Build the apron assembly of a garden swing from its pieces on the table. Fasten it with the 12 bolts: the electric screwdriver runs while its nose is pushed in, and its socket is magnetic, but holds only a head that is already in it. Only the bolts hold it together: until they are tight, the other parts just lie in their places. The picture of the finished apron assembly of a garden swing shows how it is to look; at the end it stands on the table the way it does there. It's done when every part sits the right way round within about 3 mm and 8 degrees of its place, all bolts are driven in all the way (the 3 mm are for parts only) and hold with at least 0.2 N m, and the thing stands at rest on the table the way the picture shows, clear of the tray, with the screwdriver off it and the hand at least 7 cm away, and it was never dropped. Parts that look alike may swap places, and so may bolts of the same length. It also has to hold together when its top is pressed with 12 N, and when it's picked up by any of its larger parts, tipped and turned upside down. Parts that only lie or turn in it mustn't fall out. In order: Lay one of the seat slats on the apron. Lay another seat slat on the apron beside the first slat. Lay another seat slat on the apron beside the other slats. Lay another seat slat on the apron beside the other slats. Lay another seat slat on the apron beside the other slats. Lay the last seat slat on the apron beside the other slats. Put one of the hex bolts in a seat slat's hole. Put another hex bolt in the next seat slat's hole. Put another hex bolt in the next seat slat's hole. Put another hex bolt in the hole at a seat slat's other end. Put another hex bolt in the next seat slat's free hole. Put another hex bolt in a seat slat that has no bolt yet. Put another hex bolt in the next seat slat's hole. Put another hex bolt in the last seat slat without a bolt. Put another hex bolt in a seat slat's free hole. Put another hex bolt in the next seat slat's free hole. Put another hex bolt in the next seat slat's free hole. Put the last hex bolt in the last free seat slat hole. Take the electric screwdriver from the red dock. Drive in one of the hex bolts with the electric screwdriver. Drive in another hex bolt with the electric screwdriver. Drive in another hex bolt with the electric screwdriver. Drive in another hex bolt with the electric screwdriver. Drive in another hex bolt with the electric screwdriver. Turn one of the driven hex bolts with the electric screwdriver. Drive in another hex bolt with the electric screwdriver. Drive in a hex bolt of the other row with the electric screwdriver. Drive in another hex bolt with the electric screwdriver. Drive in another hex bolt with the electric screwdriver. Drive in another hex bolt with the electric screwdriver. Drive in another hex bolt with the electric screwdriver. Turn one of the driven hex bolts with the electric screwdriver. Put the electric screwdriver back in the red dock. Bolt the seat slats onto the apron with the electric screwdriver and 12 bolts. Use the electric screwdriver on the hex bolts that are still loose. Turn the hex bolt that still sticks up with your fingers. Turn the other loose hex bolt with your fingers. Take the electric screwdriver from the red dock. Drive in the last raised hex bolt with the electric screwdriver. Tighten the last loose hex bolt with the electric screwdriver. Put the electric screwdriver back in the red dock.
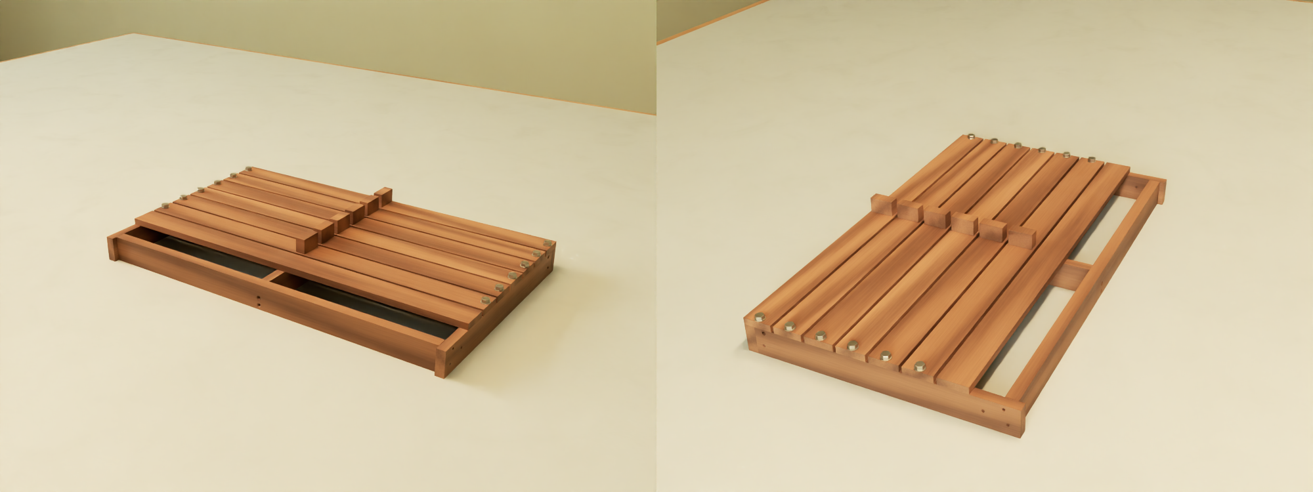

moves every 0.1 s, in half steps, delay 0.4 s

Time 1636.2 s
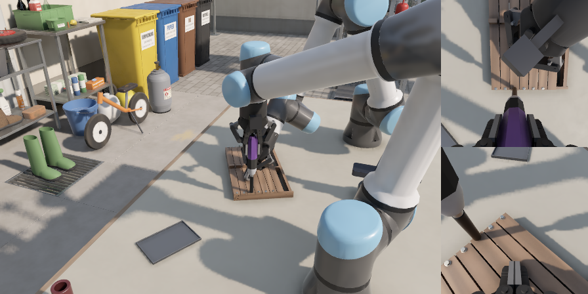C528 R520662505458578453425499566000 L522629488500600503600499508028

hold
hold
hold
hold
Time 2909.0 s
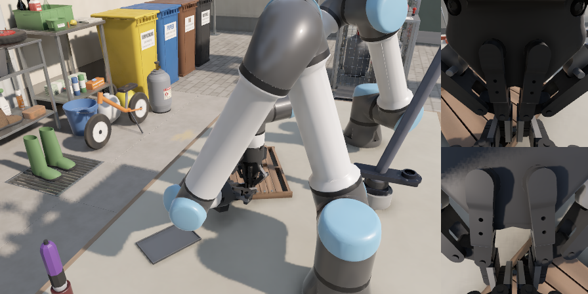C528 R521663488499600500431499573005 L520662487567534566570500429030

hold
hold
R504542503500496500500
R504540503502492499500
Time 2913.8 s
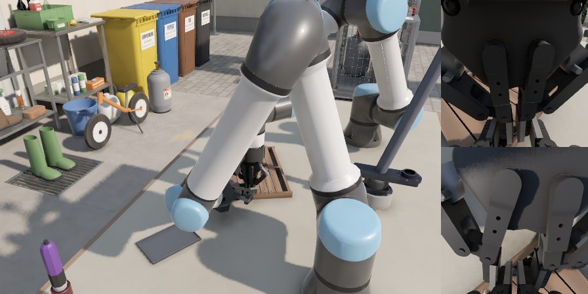C528 R521663488499600500421500561005 L520662487566534567571500430032

hold
hold
hold
hold
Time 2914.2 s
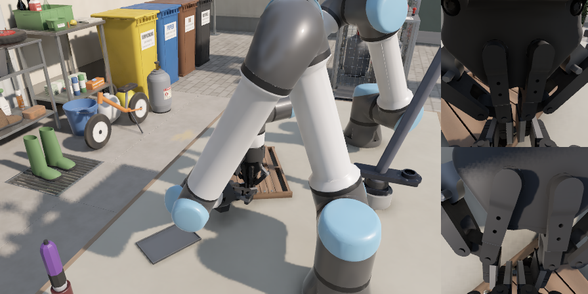C528 R521663488499600500421500561005 L520662487566534567571500430032

hold
hold
hold
hold
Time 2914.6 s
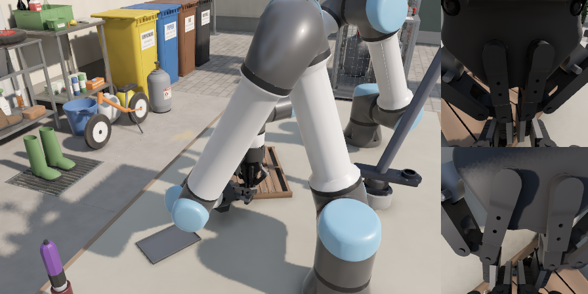C528 R521663488499600500421500561005 L520662487566534567571500430032

hold
hold
hold
hold
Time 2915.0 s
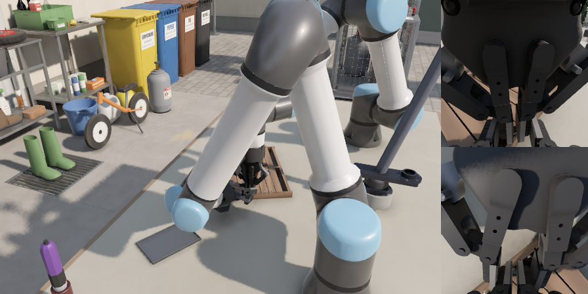C528 R521663488499600500421500561005 L520662487566534567571500430032

hold
hold
hold
hold
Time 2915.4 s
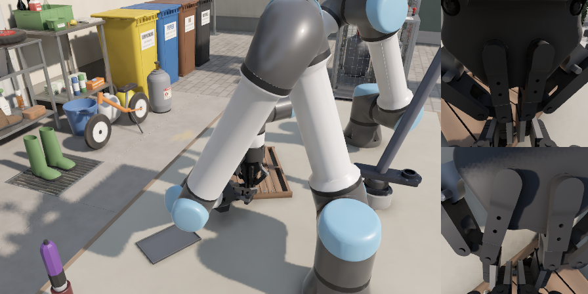C528 R521663488499600500421500561005 L520662487566534567571500430032

hold
hold
hold
hold
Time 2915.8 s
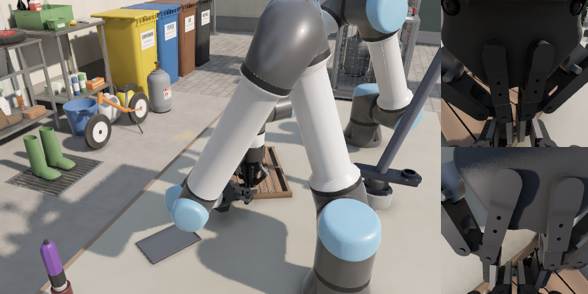C528 R521663488499600500421500561005 L520662487566534567571500430032

hold
hold
hold
hold
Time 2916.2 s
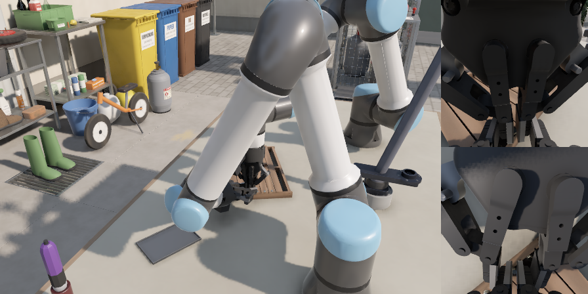C528 R521663488499600500421500561005 L520662487566534567571500430032

hold
hold
hold
hold
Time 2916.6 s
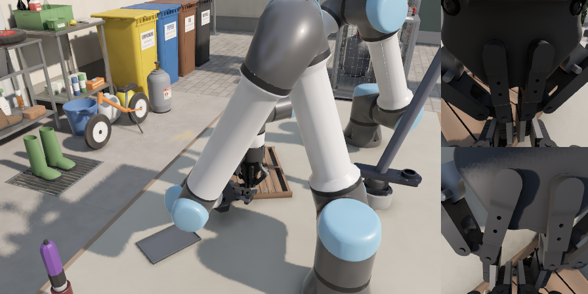C528 R521663488499600500421500561005 L520662487566534567571500430032

hold
hold
hold
hold
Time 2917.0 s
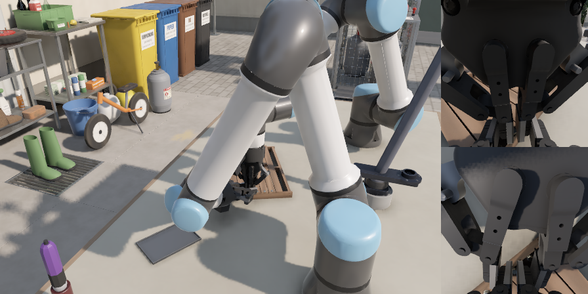C528 R521663488499600500421500561005 L520662487566534567571500430032

hold
hold
hold
hold
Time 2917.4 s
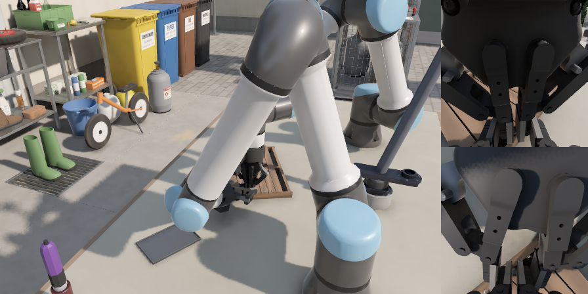C528 R521663488499600500421500561005 L520662487566534567571500430032

hold
hold
hold
hold
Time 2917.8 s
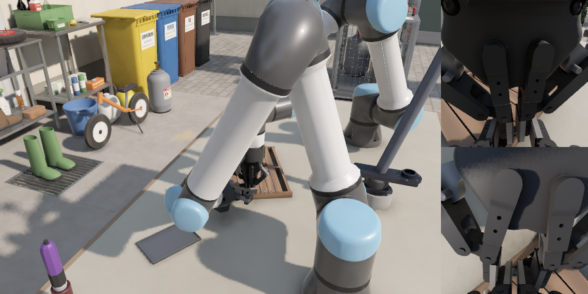C528 R521663488499600500421500561005 L520662487566534567571500430032

hold
hold
L500500500500500500500
L500500500500492500500
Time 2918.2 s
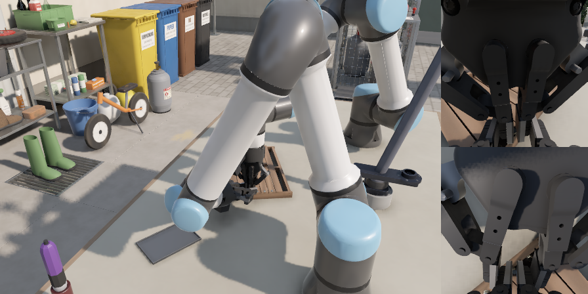C528 R521663488499600500421500561005 L520662487566534567571500430032

L500500500500484500500
L500500500500482500500
L500500500500480500500
L500500500500480500500
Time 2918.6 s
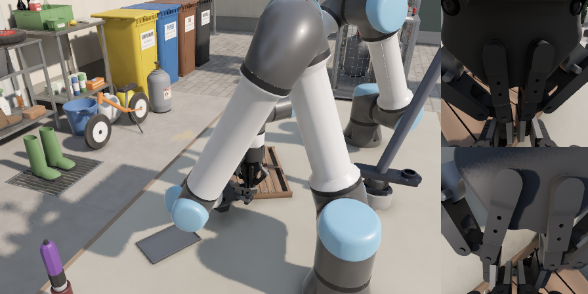C528 R521663488499600500420499560005 L520662487566534568572500430032

L500500500500482500500
hold
hold
hold
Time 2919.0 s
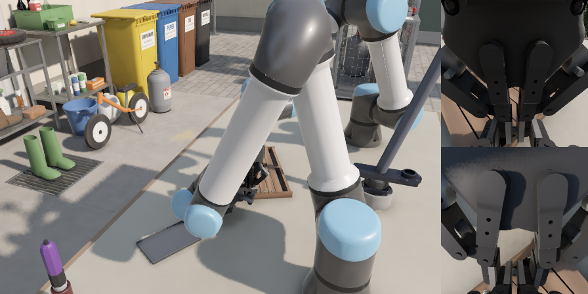C528 R521663488499600500420499559005 L520662487556534576580500440030

hold
hold
hold
hold
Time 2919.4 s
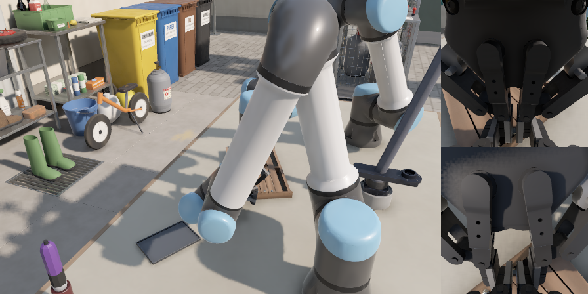C528 R521663488499600500419499559005 L520662487552534578583500444030

hold
hold
hold
hold
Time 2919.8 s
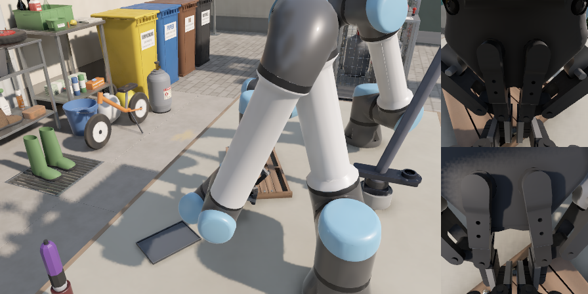C528 R521663488499600500419499559005 L520662487552534578583500444030

hold
hold
hold
hold
